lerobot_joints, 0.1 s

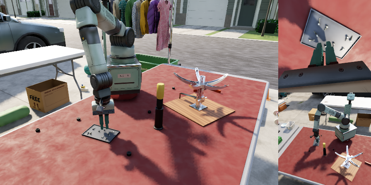R joints 126 56 21 114 -57 21 -151, -137 -432 36, 0 0 -100, -100 -4 0, 12. Camera -134 -1239 548, 18 90 -40, 98 -19 1
{"j1.pos": 126.3, "j2.pos": 56.4, "j3.pos": 21.4, "j4.pos": 113.6, "j5.pos": -57.1, "j6.pos": 21.4, "j7.pos": -150.6, "grip.pos": 13}

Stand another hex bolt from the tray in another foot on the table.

{"j1.pos": 125.8, "j2.pos": 57.2, "j3.pos": 20.6, "j4.pos": 113.0, "j5.pos": -57.1, "j6.pos": 20.8, "j7.pos": -149.7, "grip.pos": 13}
